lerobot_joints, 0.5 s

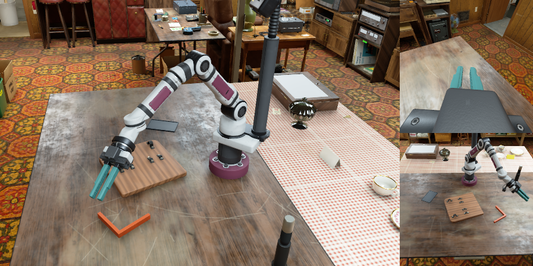R joints 17 35 89 -76 -27 77, 637 -97 269, 87 14 -48, 16 -99 -1, 14. Camera 1142 506 932, -74 -42 -52, -51 86 3
{"j1.pos": 17.2, "j2.pos": 35.4, "j3.pos": 89.0, "j4.pos": -75.8, "j5.pos": -27.1, "j6.pos": 76.5, "grip.pos": 17}

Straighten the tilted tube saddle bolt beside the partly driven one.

{"j1.pos": 25.1, "j2.pos": 34.7, "j3.pos": 92.6, "j4.pos": -65.2, "j5.pos": -17.6, "j6.pos": 67.6, "grip.pos": 17}
